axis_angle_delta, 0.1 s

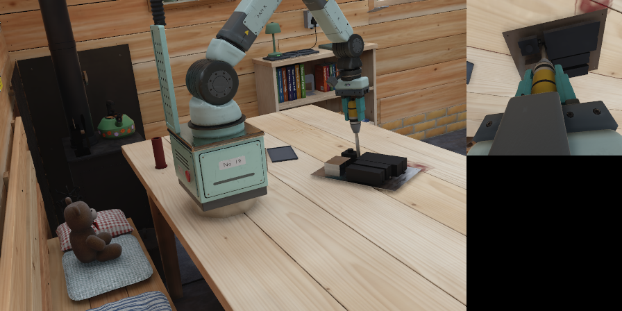R 473 -2 178, 2 -7 -100, 44 -90 7, 35. Camera -417 -1296 622, 32 89 -33, 92 -37 -11

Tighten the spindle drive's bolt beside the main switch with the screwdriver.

position: 0.0 0.0 -0.4; rotation: 0.10 -0.99 -0.02 0.1; gripper: 0.0
